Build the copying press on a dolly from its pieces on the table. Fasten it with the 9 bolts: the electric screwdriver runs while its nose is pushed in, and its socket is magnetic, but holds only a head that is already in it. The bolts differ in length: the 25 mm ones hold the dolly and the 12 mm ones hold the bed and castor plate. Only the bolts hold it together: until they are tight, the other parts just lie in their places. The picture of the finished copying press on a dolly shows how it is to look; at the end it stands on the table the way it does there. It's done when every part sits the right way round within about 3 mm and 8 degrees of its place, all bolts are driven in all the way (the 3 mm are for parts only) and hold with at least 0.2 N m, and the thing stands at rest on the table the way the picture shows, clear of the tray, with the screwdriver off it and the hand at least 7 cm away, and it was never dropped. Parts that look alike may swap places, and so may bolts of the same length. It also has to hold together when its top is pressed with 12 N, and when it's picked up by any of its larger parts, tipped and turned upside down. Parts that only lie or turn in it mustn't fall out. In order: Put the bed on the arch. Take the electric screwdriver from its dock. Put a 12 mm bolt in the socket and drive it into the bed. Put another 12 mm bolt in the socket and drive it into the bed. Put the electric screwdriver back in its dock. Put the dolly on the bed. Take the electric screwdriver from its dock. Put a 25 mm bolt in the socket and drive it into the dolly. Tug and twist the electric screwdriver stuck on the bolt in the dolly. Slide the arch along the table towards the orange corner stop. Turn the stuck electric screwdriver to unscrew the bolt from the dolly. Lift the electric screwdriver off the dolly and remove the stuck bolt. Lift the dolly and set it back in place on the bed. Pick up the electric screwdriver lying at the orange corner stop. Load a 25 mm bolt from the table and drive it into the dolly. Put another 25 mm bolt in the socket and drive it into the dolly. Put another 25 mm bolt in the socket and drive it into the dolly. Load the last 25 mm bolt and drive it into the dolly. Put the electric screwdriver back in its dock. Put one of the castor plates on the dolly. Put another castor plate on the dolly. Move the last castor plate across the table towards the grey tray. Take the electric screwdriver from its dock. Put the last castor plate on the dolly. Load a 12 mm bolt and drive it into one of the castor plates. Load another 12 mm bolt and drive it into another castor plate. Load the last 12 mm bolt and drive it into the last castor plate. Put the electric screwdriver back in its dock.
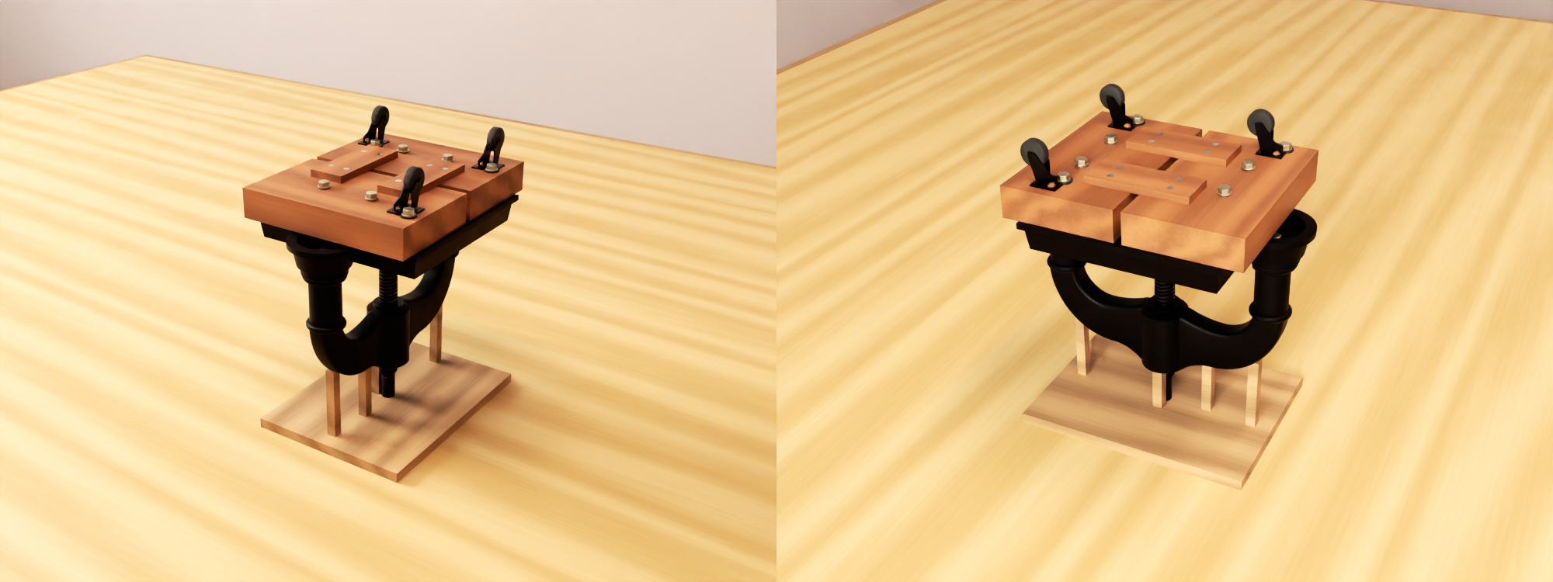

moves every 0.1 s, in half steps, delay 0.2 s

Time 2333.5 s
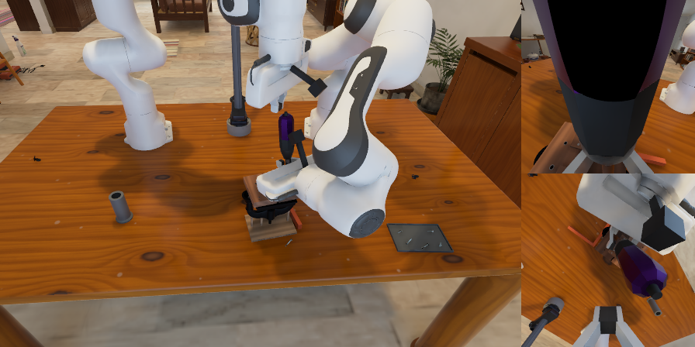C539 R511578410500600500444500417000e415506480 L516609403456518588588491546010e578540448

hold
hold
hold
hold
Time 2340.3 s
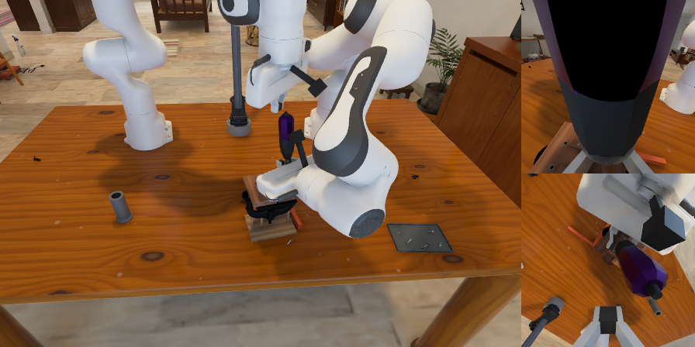C539 R511578410500600500444500417000e415506480 L516609403456518588588491546010e578540448

hold
hold
hold
hold
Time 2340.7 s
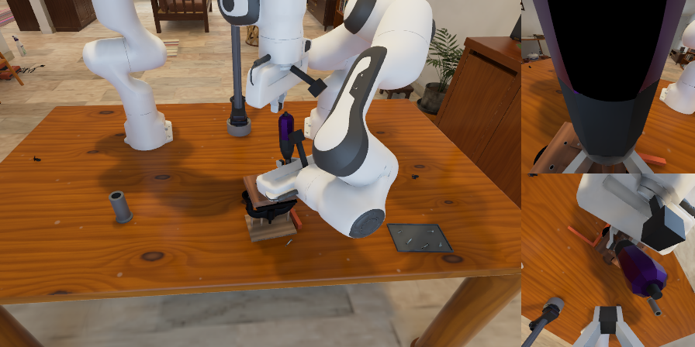C539 R511578410500600500444500417000e415506480 L516609403456518588588491546010e578540448

hold
hold
hold
hold
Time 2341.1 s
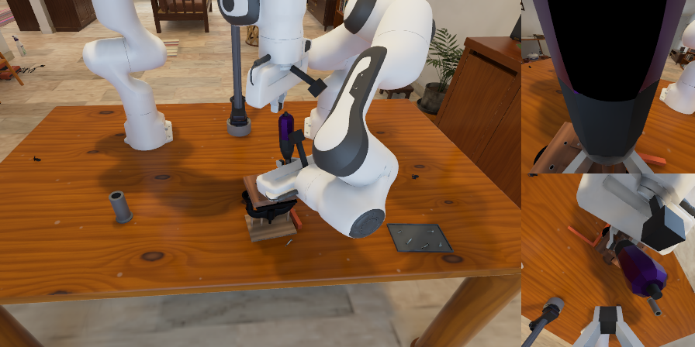C539 R511578410500600500444500417000e415506480 L516609403456518588588491546010e578540448

hold
hold
hold
hold
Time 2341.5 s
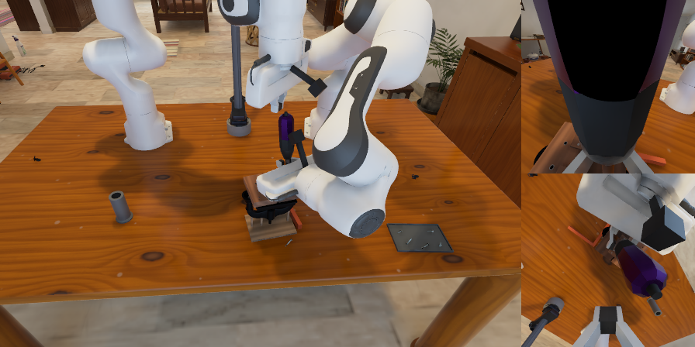C539 R511578410500600500444500417000e415506480 L516609403456518588588491546010e578540448

hold
hold
hold
hold
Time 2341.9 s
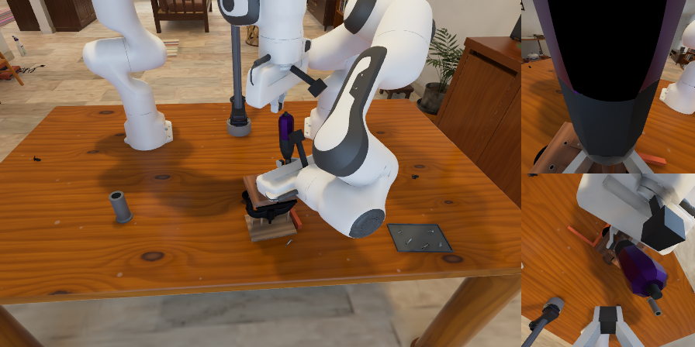C539 R511578410500600500444500417000e415506480 L516609403456518588588491546010e578540448

hold
hold
hold
hold
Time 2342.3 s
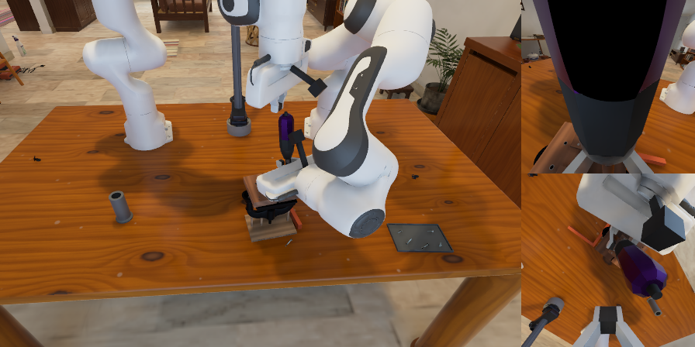C539 R511578410500600500444500417000e415506480 L516609403456518588588491546010e578540448

hold
hold
hold
R500496500
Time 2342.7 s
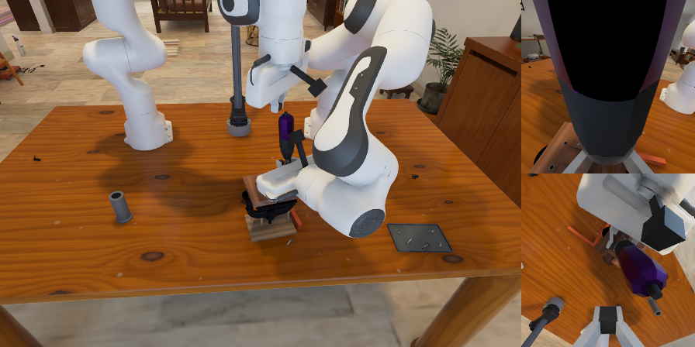C539 R511578410500600500444500417000e415506480 L516609403456518588588491546010e578540448

R500490497500500500540
R500478494500500500540
R499470493500500500540
R500468492501504499540
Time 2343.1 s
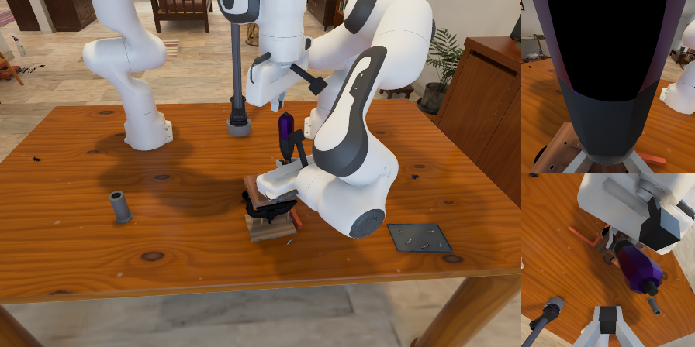C539 R511577410500600500444500417000e415506480 L516609403456518588588491546010e578540448

R501470487501510499540
R503478483501518499540
R507486482501524496540
R510496479503530494539
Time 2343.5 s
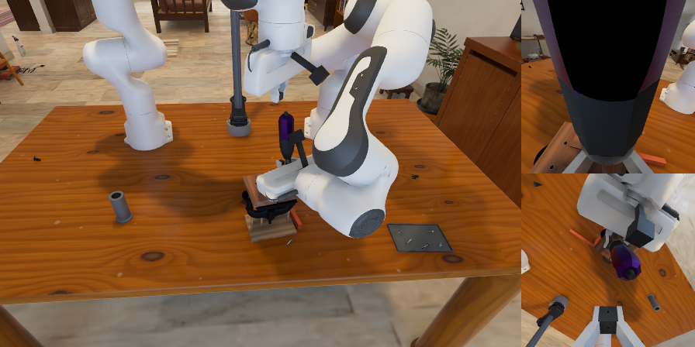C539 R511570407501600500440501420006e415506479 L516609403456518588588491546010e578540448

R508502477503532494500
R507502476503534494500
R508500474501534493500
R508504477500530494500
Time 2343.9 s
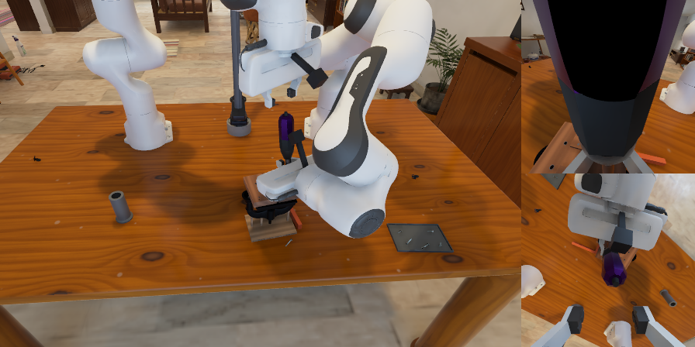C539 R513569403505600501423504436052e416507477 L516609403456518588588491546010e578540448

R507506482501526496500
R506504489501518496500
R503502491500510497500
R501500496500504500500
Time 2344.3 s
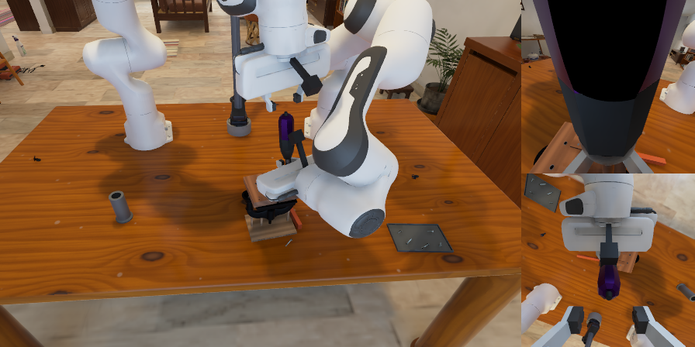C539 R515570398509600501411509456052e417509474 L516609403456518588588491546010e578540448

R499500499500502500500
R500500500
hold
hold
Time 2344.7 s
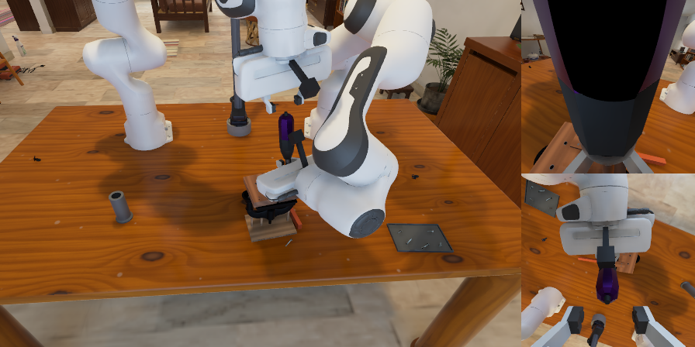C539 R515570398509600501410509458052e417509474 L516609403456518588588491546010e578540448

hold
hold
hold
hold
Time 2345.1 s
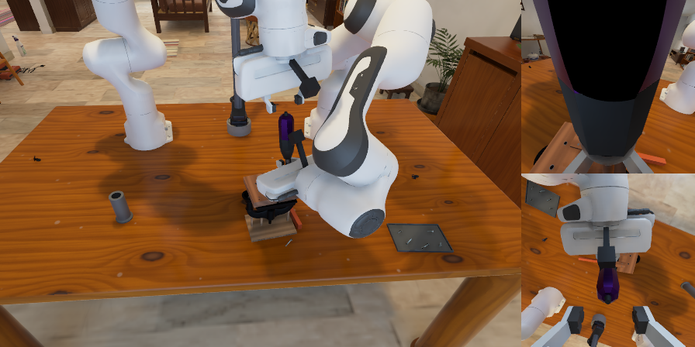C539 R515570398509600501410509458052e417509474 L516609403456518588588491546010e578540448

hold
hold
hold
hold
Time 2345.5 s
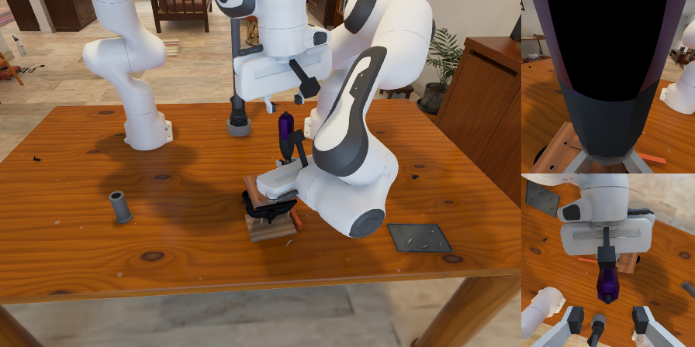C539 R515570398509600501410509458052e417509474 L516609403456518588588491546010e578540448

hold
hold
hold
hold
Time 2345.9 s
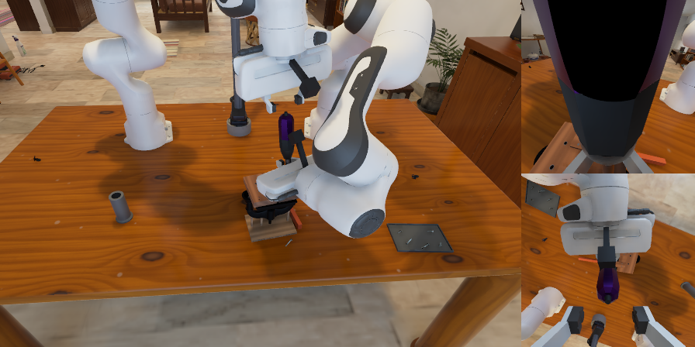C539 R515570398509600501410509458052e417509474 L516609403456518588588491546010e578540448

hold
hold
hold
hold
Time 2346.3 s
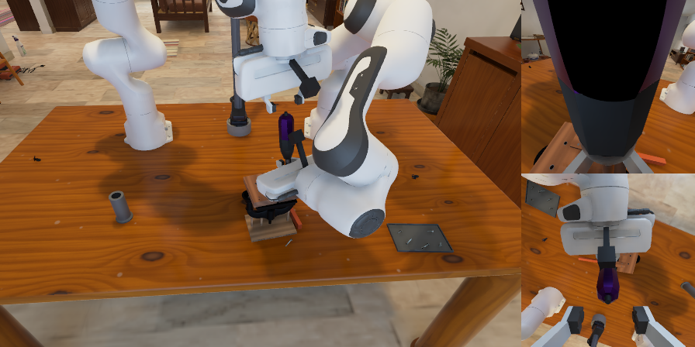C539 R515570398509600501410509458052e417509474 L516609403456518588588491546010e578540448

hold
hold
hold
hold
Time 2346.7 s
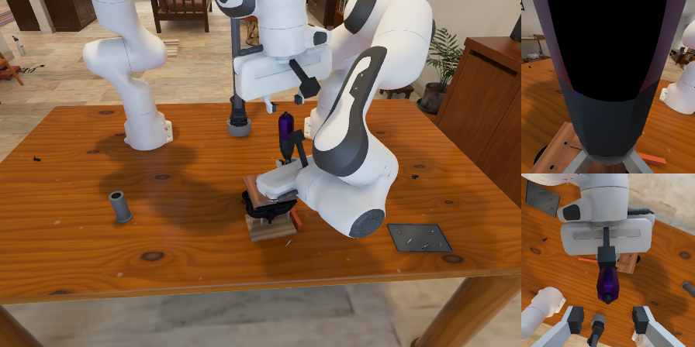C539 R515570398509600501410509458052e417509474 L516609403456518588588491546010e578540448

hold
hold
hold
hold
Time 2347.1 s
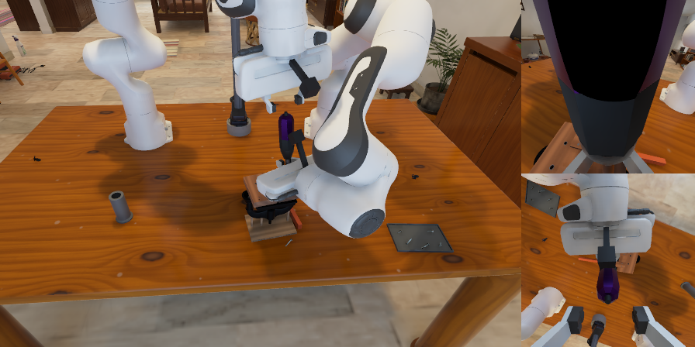C539 R515570398509600501410509458052e417509474 L516609403456518588588491546010e578540448

hold
hold
hold
hold
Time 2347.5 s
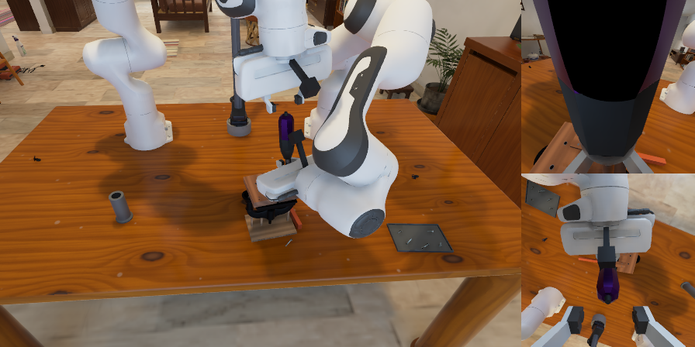C539 R515570398509600501410509458052e417509474 L516609403456518588588491546010e578540448

hold
hold
hold
hold
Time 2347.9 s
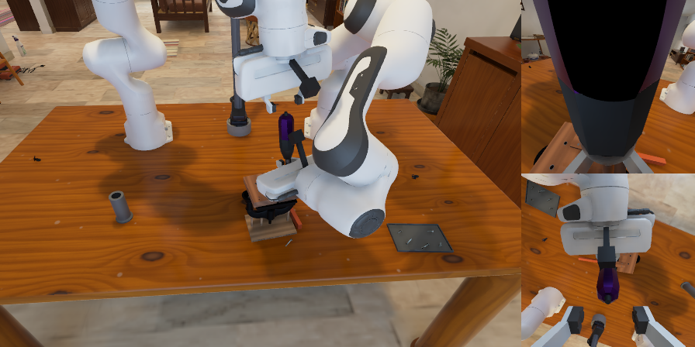C539 R515570398509600501410509458052e417509474 L516609403456518588588491546010e578540448

hold
hold
hold
hold
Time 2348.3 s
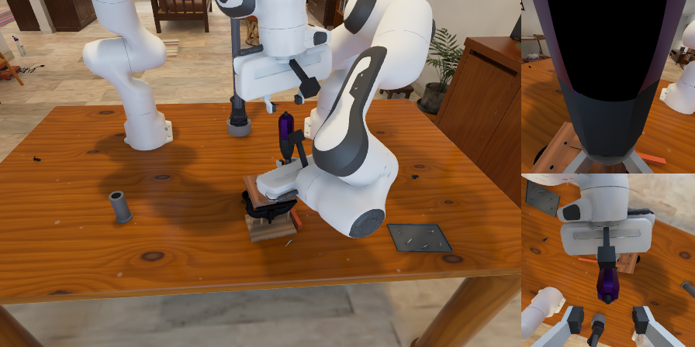C539 R515570398509600501410509458052e417509474 L516609403456518588588491546010e578540448

hold
hold
hold
hold
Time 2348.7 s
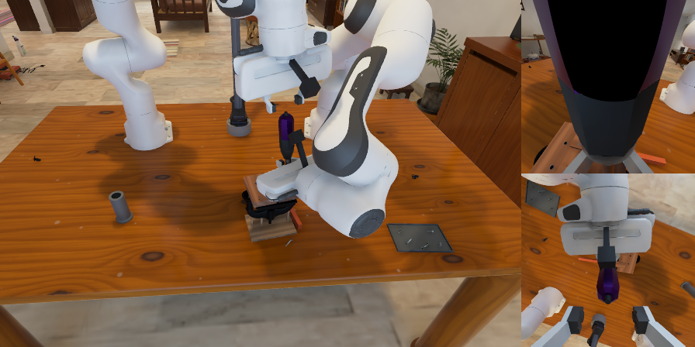C539 R515570398509600501410509458052e417509474 L516609403456518588588491546010e578540448

hold
hold
hold
hold
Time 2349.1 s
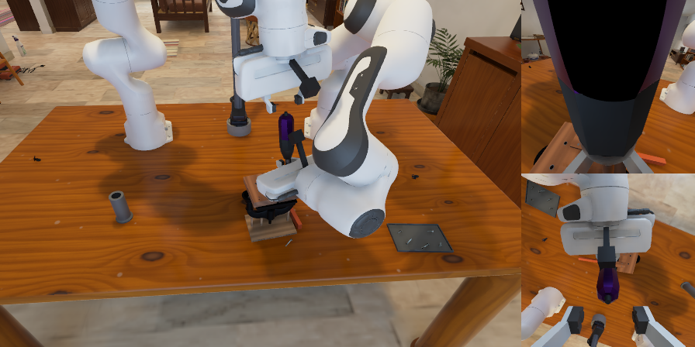C539 R515570398509600501410509458052e417509474 L516609403456518588588491546010e578540448

hold
hold
hold
hold
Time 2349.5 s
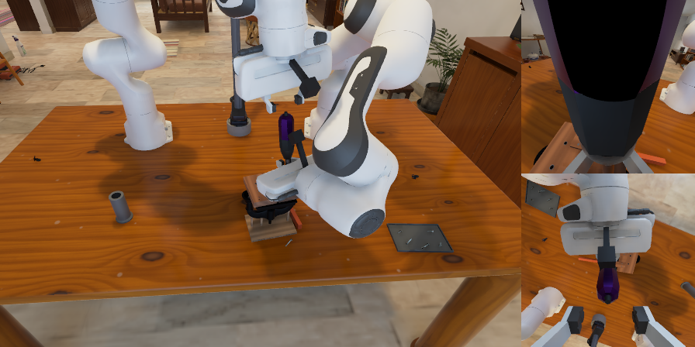C539 R515570398509600501410509458052e417509474 L516609403456518588588491546010e578540448

hold
hold
R500502500
R500506500
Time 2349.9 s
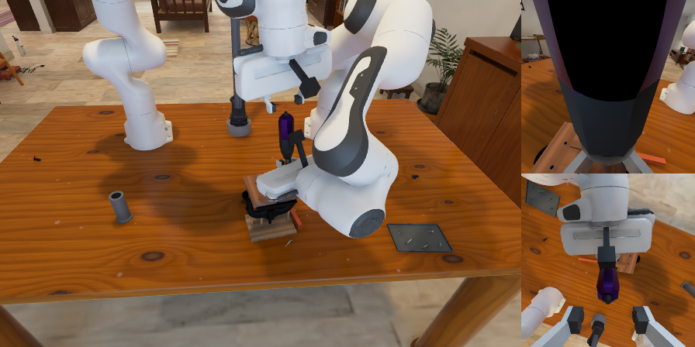C539 R515570398509600501410509458052e417509474 L516609403456518588588491546010e578540448

R500512500500498500500
R501520501
R503526503500498500500
R504530501
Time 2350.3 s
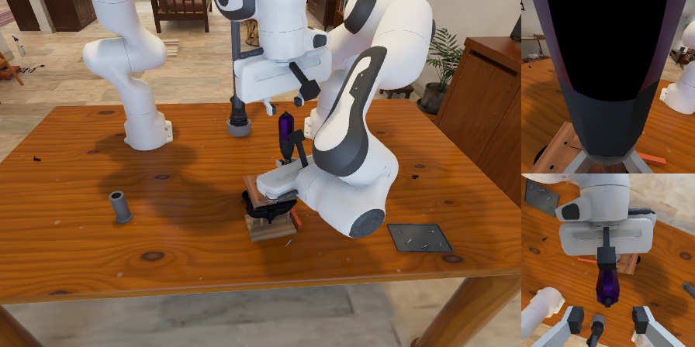C539 R515572398509600501410509457052e417509473 L516609403456518588588491546010e578540448

R503530500
R501530499
R503526500
R503522500
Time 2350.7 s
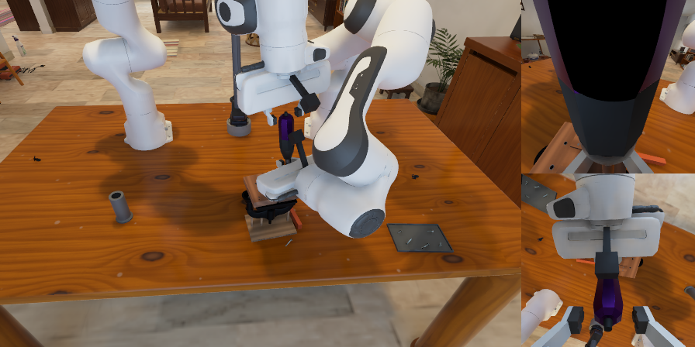C539 R516579398509600501410509457052e418510472 L516609403456518588588491546010e578540448

R501516501
R500510500
R500504500
hold
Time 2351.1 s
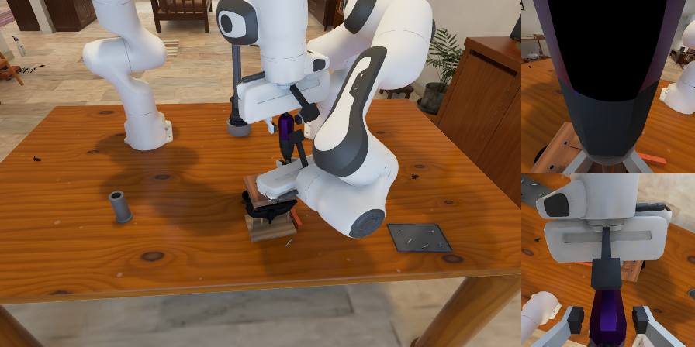C539 R516583398509600501410509456052e418511471 L516609403456518588588491546010e578540448

R500500500499500499491
hold
hold
R501500499500500500491
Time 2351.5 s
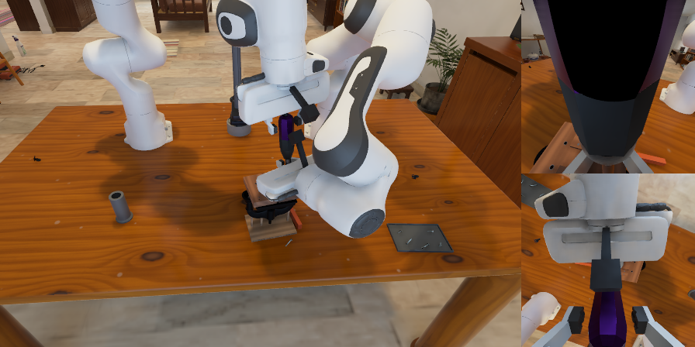C539 R516583398510600500410509456043e418510472 L516609403456518588588491546010e578540448

hold
R500500500500500500491
hold
hold
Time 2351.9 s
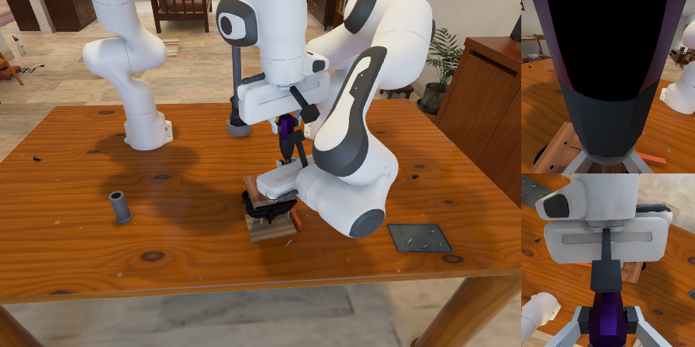C539 R516583398510600500410509456032e418511472 L516609403456518588588491546010e578540448

hold
R500500500500500500491
hold
hold
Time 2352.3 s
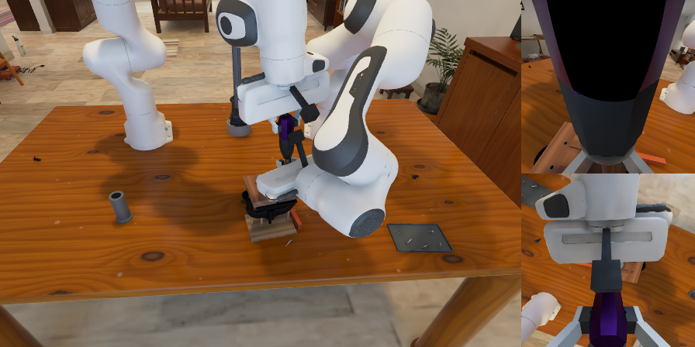C539 R516583398510599500410509456032e418511472 L516609403456519588588491546010e578540448

hold
hold
hold
hold
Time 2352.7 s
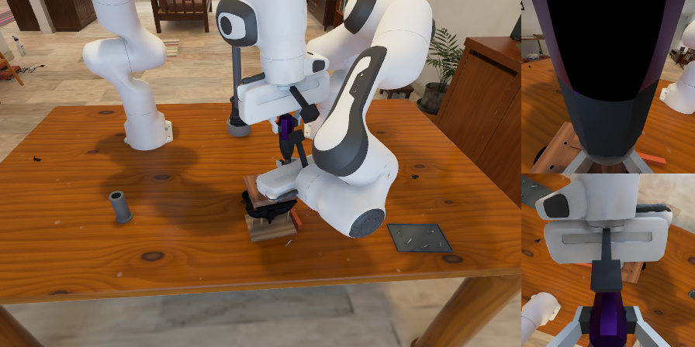C539 R516583398510599500410509456032e418511472 L516609403456519588588491546010e578540448

hold
hold
hold
hold
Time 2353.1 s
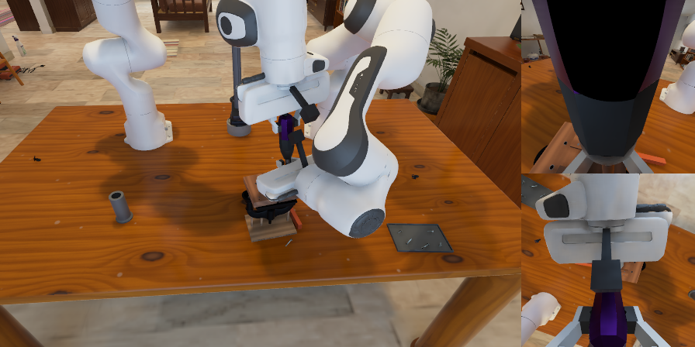C539 R516583398510599500410509456032e418511472 L516609403456519588588491546010e578540448

hold
hold
hold
hold
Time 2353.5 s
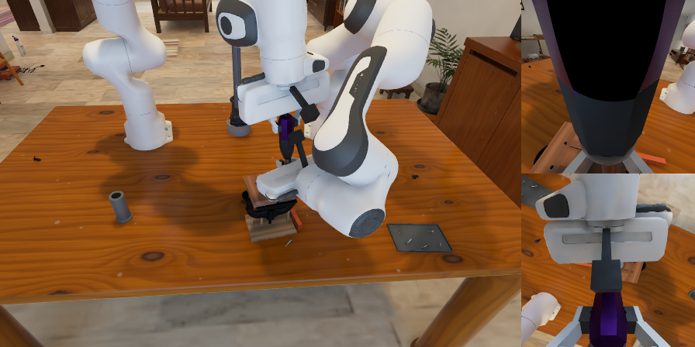C539 R516583398510599500410509456032e418511472 L516609403456519588588491546010e578540448

L501500499500500500520
hold
hold
hold
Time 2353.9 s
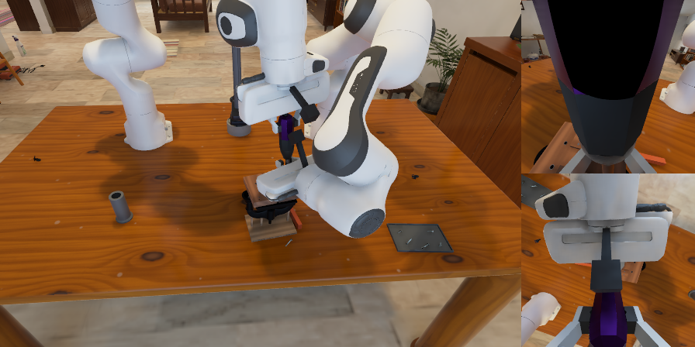C539 R516583398510600500410509456032e418511472 L516609403456519588588491546022e578540448

hold
hold
hold
hold
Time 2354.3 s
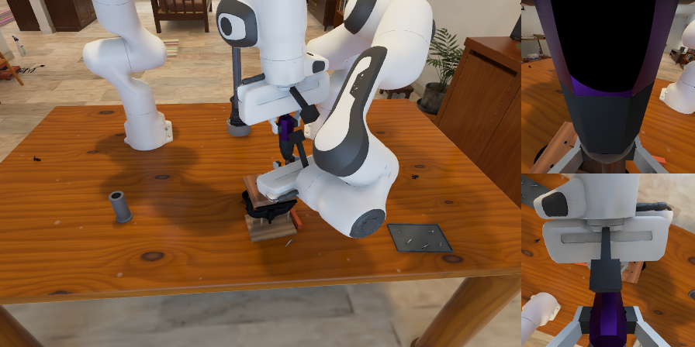C539 R516583398510600500410509456032e418511471 L516609403456519588588491546030e578540448

hold
L501500496
L506498491
L510498482
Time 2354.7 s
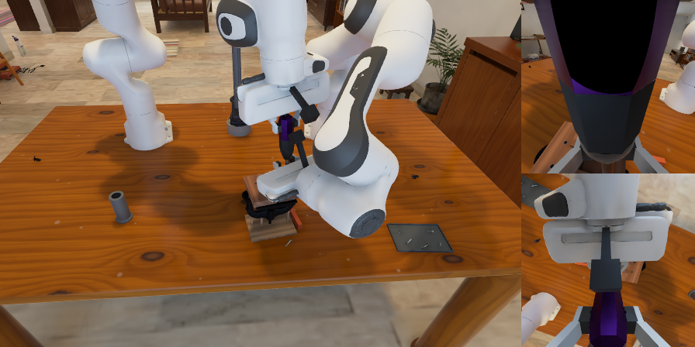C539 R516583398510600500410509456032e418511472 L516609402456519588588491546030e578540448

L514498472
L517498466
L517498466
L515498467
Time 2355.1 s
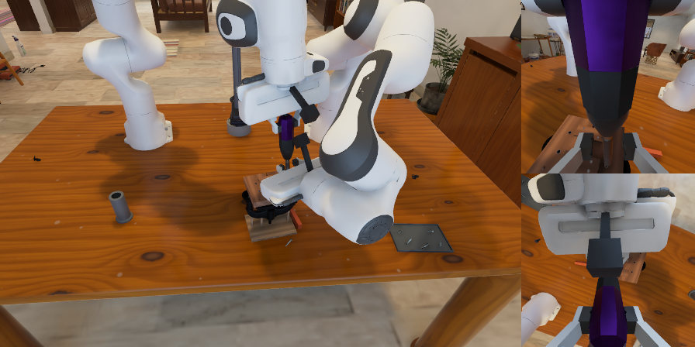C539 R516583398510600500410509456032e418511472 L519609398456519588588491546030e578543446

L515498470
L514498477
L510500484
hold
